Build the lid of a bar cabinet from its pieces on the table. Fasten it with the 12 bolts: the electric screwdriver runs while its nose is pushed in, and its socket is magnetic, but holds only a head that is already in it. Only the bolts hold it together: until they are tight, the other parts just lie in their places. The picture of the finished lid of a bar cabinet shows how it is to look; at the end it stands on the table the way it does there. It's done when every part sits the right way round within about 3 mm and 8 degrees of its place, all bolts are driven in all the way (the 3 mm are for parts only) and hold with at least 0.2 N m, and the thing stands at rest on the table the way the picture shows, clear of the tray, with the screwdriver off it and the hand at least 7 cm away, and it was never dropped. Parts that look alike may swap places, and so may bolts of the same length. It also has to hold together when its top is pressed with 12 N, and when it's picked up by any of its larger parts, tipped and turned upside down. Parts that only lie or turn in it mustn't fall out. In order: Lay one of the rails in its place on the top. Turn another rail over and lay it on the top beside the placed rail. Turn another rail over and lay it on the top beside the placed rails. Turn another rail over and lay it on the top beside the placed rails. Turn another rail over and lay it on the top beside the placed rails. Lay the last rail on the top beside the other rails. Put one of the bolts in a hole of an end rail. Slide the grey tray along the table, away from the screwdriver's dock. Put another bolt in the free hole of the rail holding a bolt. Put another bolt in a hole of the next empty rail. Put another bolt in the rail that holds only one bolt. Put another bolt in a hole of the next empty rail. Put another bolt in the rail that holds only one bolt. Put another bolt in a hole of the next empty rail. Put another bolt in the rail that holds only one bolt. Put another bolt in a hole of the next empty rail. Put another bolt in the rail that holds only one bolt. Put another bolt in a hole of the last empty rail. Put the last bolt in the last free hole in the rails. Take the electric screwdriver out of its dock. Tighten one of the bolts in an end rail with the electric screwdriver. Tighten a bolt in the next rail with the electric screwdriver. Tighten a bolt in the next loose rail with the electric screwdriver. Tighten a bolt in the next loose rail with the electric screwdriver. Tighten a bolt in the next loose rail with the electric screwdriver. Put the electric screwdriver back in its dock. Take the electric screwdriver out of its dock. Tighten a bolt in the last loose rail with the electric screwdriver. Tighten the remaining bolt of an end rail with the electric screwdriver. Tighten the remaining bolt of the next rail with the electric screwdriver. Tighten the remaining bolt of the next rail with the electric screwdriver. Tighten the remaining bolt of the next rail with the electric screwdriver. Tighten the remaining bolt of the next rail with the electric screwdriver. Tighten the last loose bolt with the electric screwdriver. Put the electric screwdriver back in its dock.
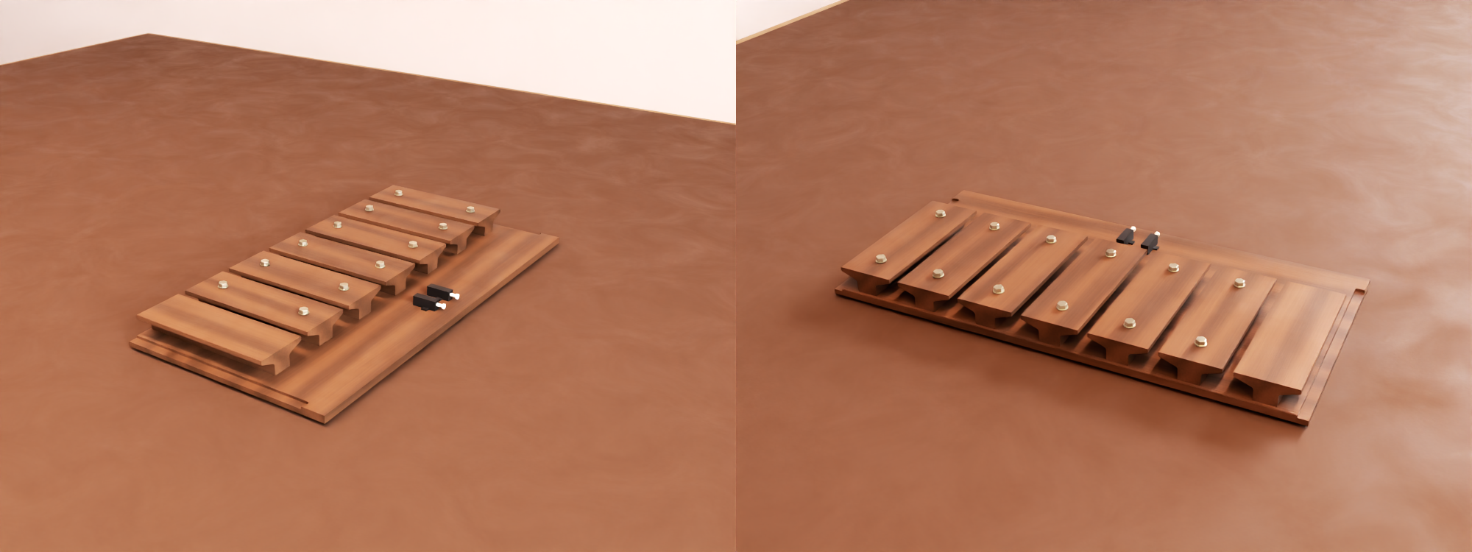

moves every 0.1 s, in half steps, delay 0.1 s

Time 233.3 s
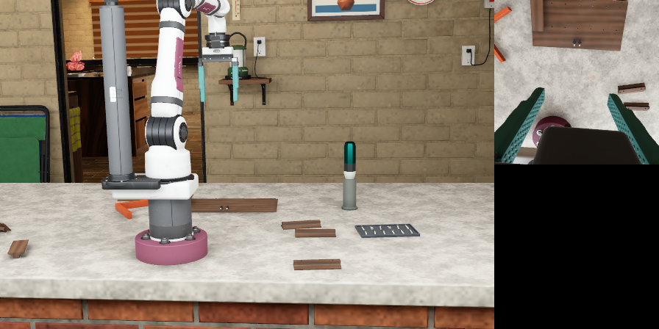C510 R482537705500600499599500484080

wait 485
R500498500
R498490498
R493484495498500500466
R472500483491500506500
R449526469482498512500
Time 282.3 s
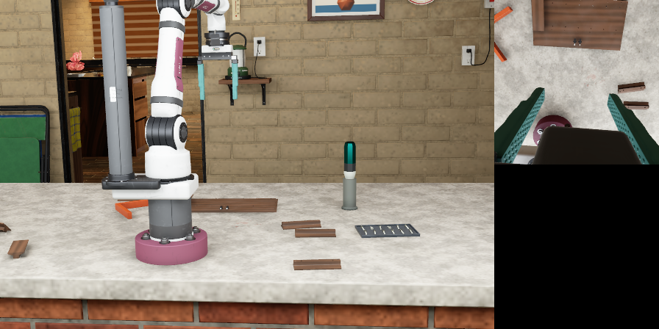C510 R481535704500600498599499484080

R432544456476498513500
R422550448474498511500
R416550447473498509500
R415548450473500507500
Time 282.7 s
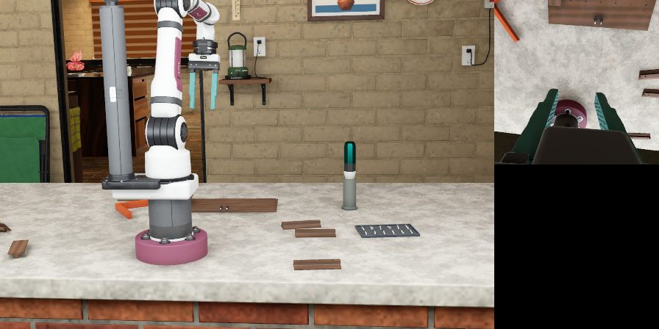C510 R466544695492598481599505485046

R417546449474500505500
R419546449476498503500
R421548448477498498500
R419548449481498496500
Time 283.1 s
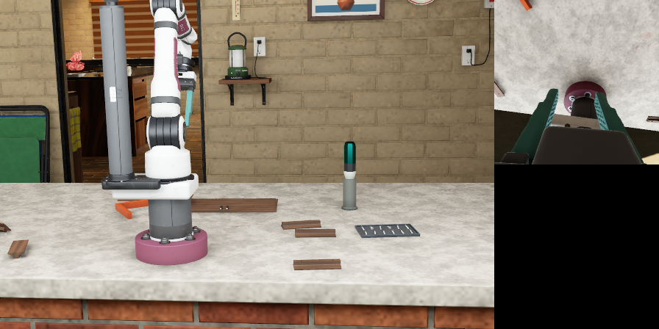C510 R449554684491593464599504485046

R419548449485496495500
R419548449486496493500
R421548448488496492500
R421546450493494493500
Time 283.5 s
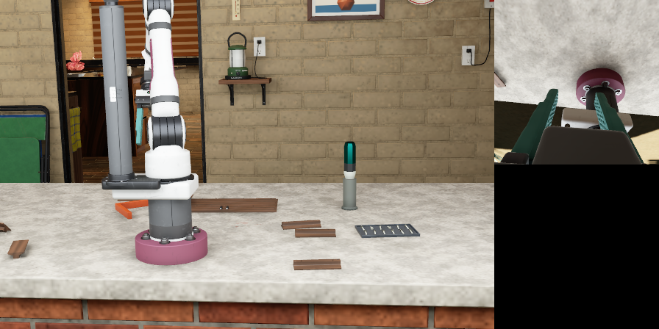C510 R432564674499589454599495488046

R421548450496492493500
R419550453499492494500
R417550451501492496500
R416550447502492498500
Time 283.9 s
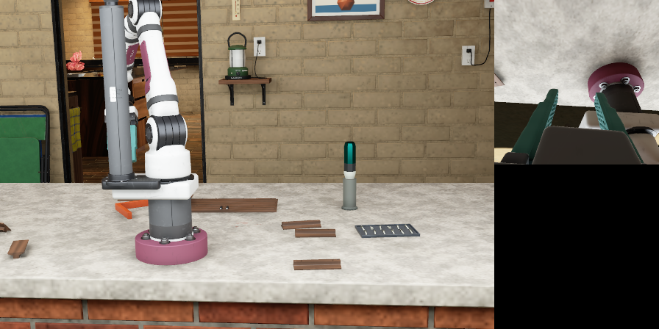C510 R415574664508587451599488495046

R416548447504490499500
R417546449506490501500
R417548449507490503500
R417550449507490505500
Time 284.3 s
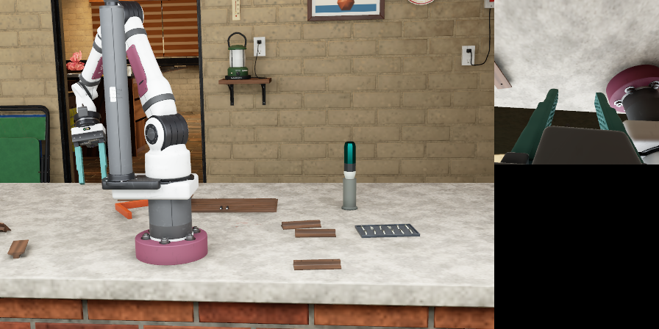C510 R398584653515588455599485503046

R419548449508490509500
R419546449510490510500
R421546448511490512500
R420548446511490512500
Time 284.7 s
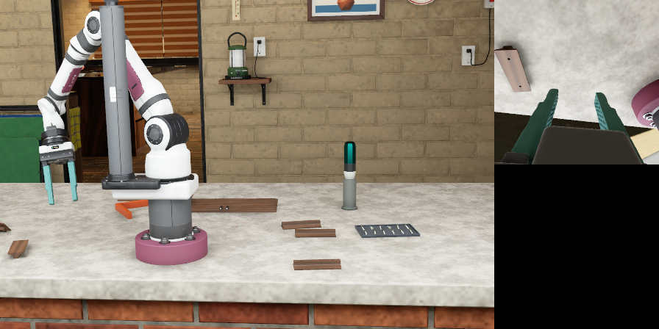C510 R381595643516591463599487511046

R424546448511492514500
R429544449511494516500
R439540459509496517500
R451534469507498515500
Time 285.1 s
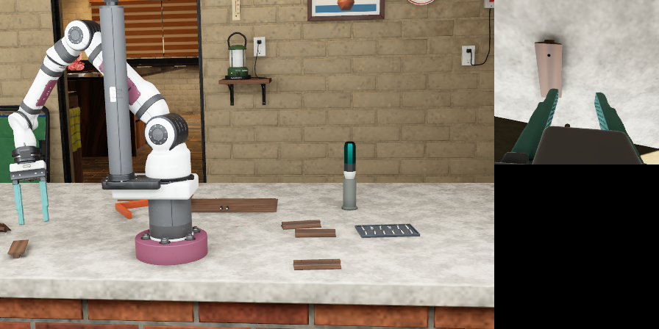C510 R366604632511595472598494517046

R468526484504500509500
R485520495
R494512501
R498506500
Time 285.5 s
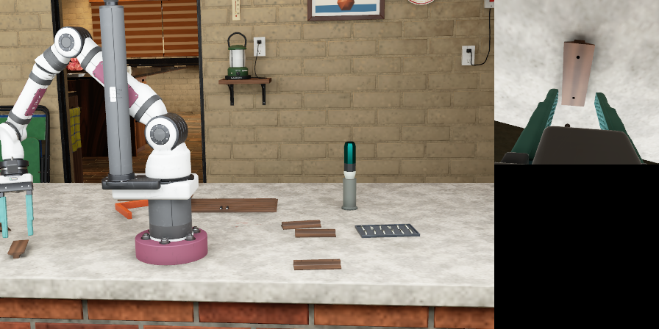C510 R361610630507596474599498517046

hold
hold
hold
hold
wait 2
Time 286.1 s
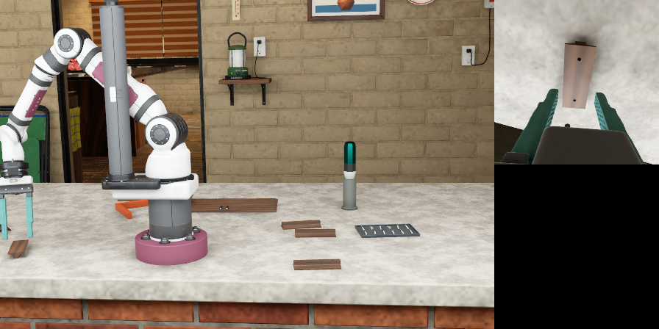C510 R360610630506596474599498517046

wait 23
R500506500
R500514500
R500516500
R502516500
R502514500
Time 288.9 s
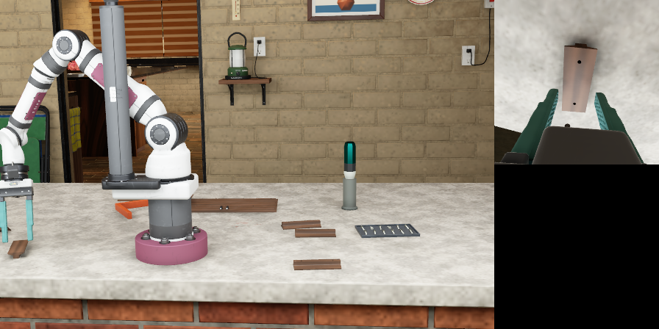C510 R360613630506596474599498517046

R500512498
R500508498
R500506500
hold
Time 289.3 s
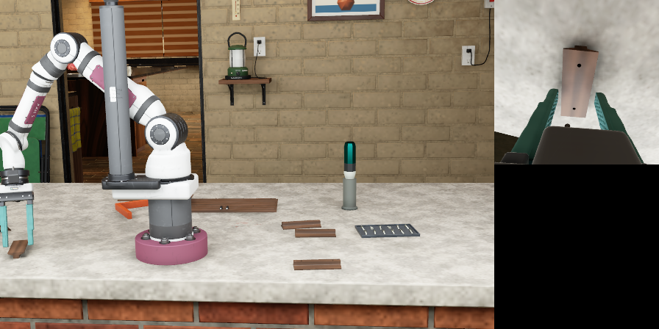C510 R361615629506596474599498517046

hold
hold
R500500500502500500486
hold
hold
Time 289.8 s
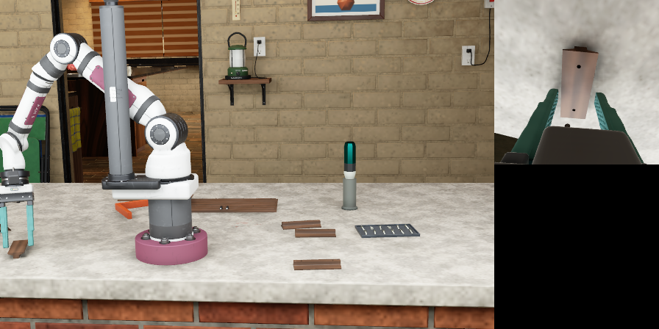C510 R361615629506597475599498517046

hold
hold
hold
hold
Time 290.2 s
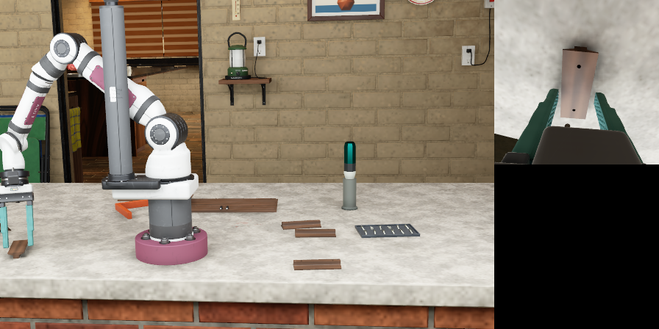C510 R361615629506597475599498517036

hold
hold
R500500500500500500495
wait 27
R500492500
R500478500
R507466513500502500500
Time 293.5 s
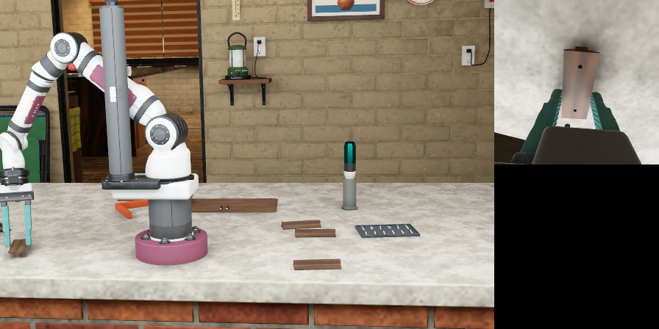C510 R361613629506597475599498517036

R517460533
R528462558498504502500
R539470576500504502500
R548478588500506500500
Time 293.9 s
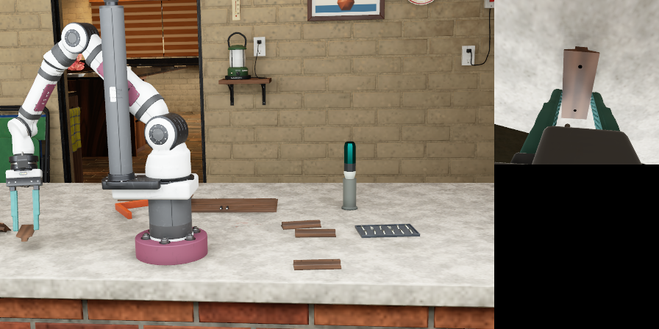C510 R366606640503596474599501514036

R551484594502506500500
R553486595502506500500
R559486592502506500500
R563488592502506500500
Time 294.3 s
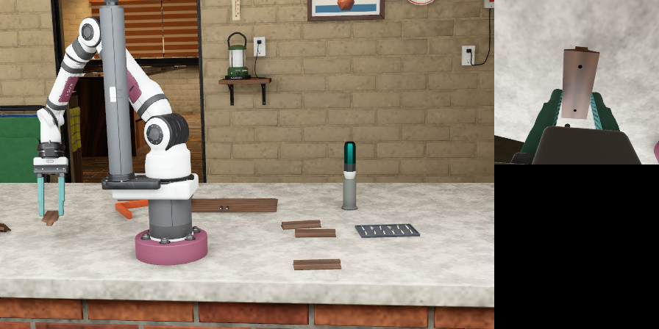C510 R378602659500596473600502509036

R564492589502506500500
R564494589502506500500
R563496592502506502500
R565498593502506502500
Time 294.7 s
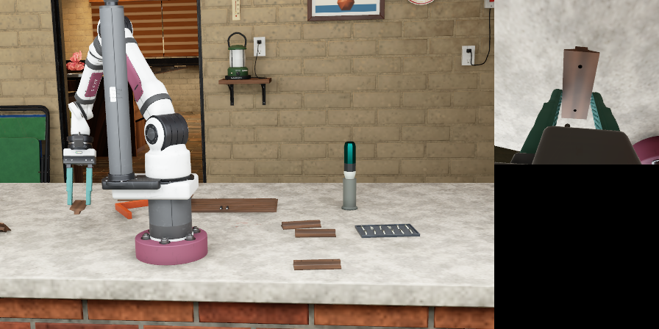C510 R391601677497596473600504505036

R569498590502506500500
R572500586504506499500
R576502585504506499500
R578504585502506500500
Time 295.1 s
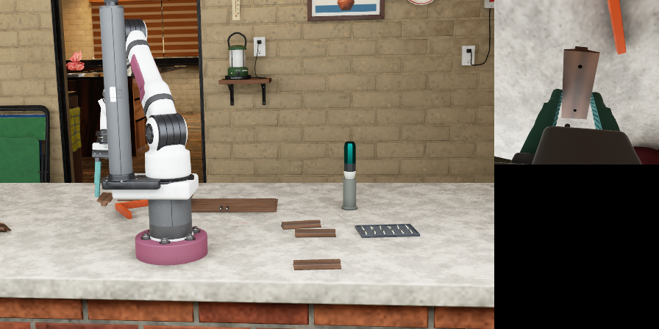C510 R406600695495596474600506500036

R579504580502506500500
R578504574502506500500
R577504572502506500500
R579506572502506500500
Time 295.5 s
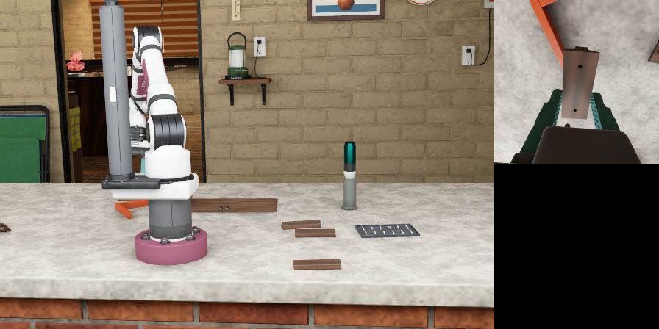C510 R422601711492596474600507495036

R585506571502506502500
R592508565
R595510559500504500500
R597514556500506500500
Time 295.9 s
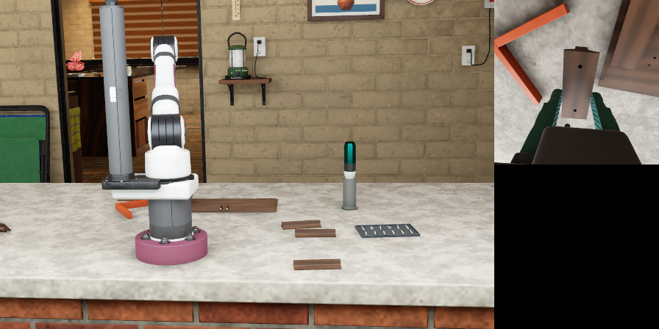C510 R441602724489596474599509492036

R594516553502506500500
R587516548
R578516542502502500500
R555518532502502500500
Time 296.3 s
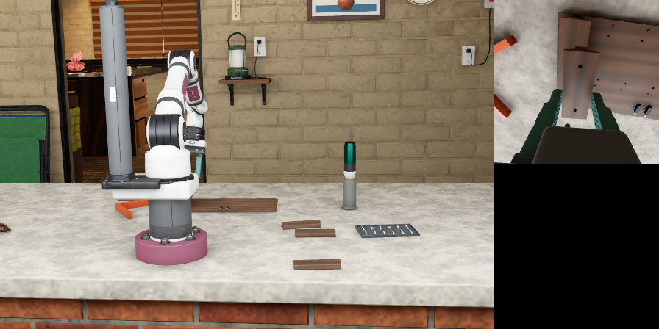C510 R459605733488596474599510489036

R531520520
R513516512
R505508505
hold
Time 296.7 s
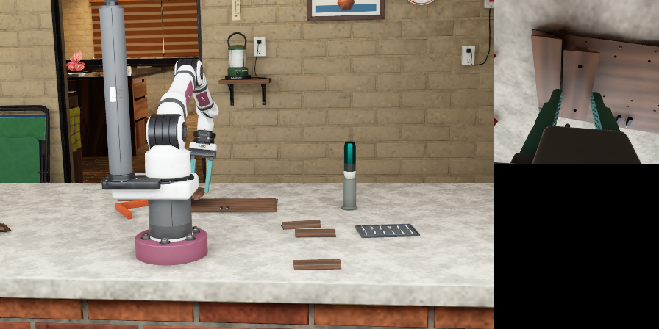C510 R463608736488596475599509488036

hold
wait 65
R500504500
R500508500
R500512500
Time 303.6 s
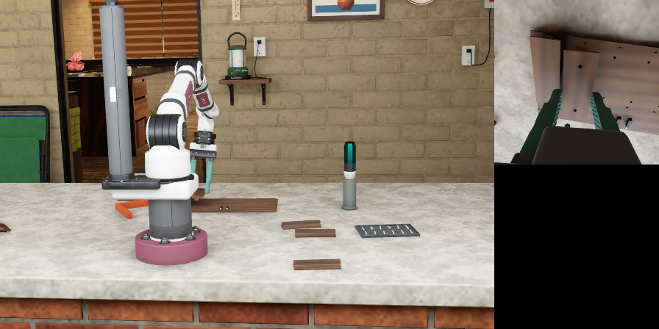C510 R463609736488596475599509488036

R500512502
R500510502
R500508502
R500508502
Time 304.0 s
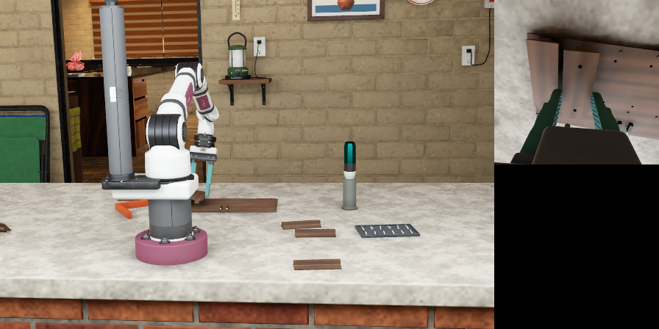C510 R463612736488596475599509488036

R500508502
R500508502
R500506500
R500504500
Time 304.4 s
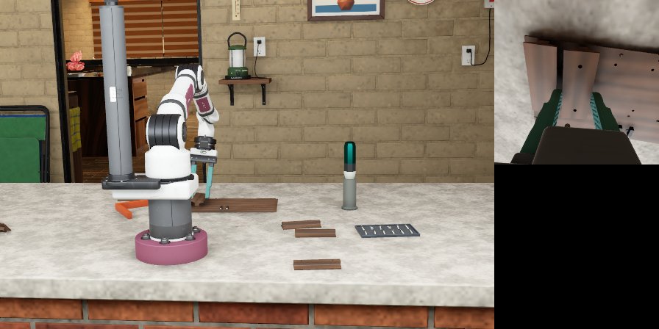C510 R463613737488596475599509488036

hold
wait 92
R498500500500500500515
R498500500500500500508
R500500500
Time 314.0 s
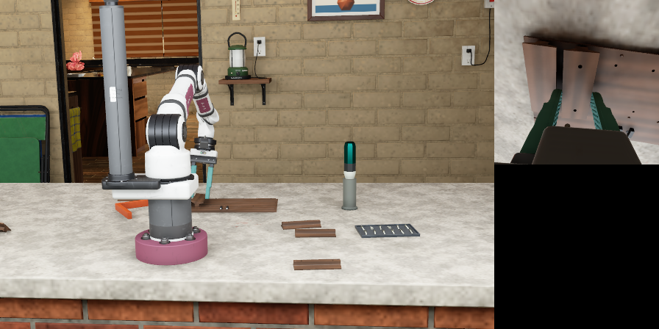C510 R463613737488596475599509488041

hold
hold
hold
R500496500
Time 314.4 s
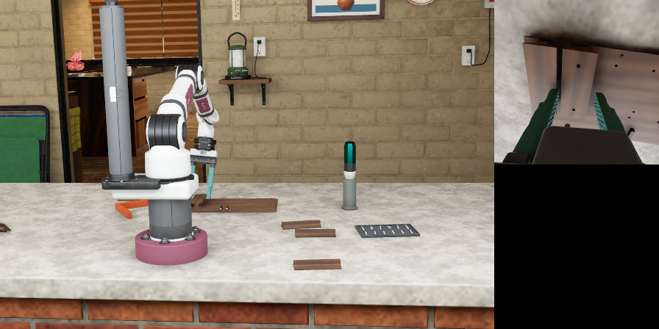C510 R463613737488596475599509488044

R498482498500502500500
R493470493498506502482
R483466485493514507500
R475470478488524513500
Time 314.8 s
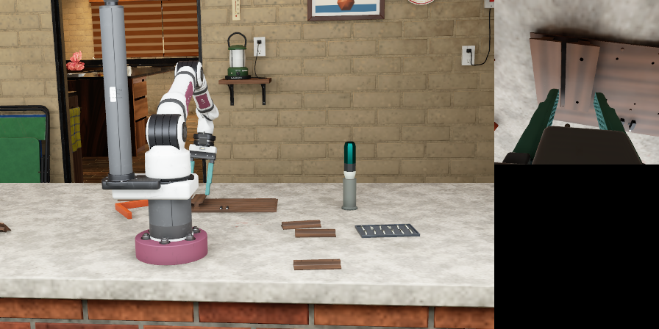C510 R461608735485595474598511483043

R468478474485530515500
R466484472483532516500
R467488478483532516500
R466488484483532516500
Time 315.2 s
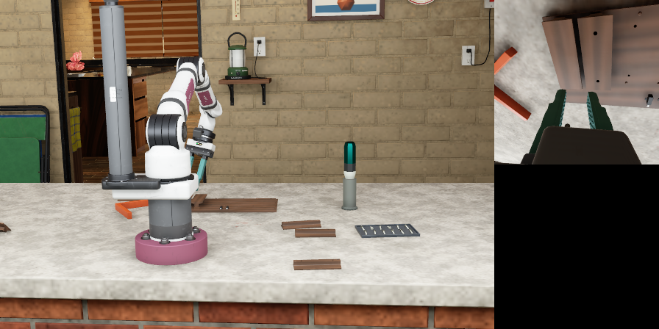C510 R454604730469590470590518460026

R467490488483532516500
R466492492483532518500
R467496498485532517500
R468496504485532515500
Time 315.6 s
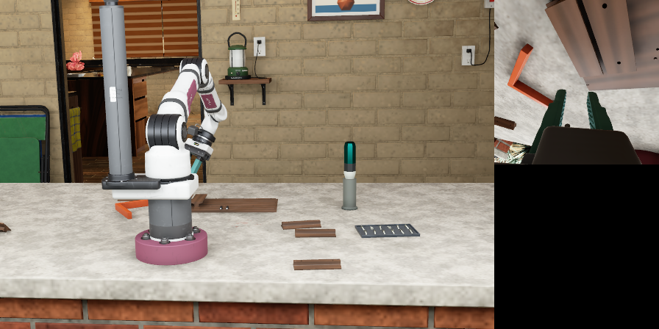C510 R447603728451582469575522438026

R467496510485532515500
R466498515485532515500
R465498519485532517500
R464498523485532517500
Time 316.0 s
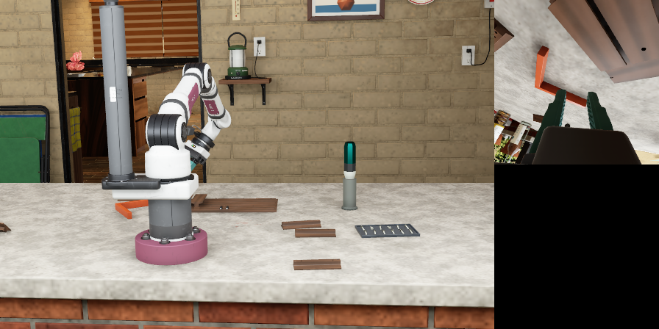C510 R439602731436572473556520420026

R463496528485532515500
R459496530485532515500
R458498535485534515500
R455502539485534517500
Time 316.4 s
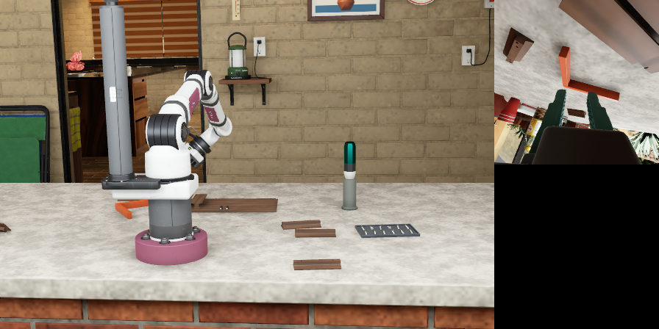C510 R430601737423562482534515407026

R454504544485534517500
R450506547487534515500
R445508554487534515500
R442508558487532515500
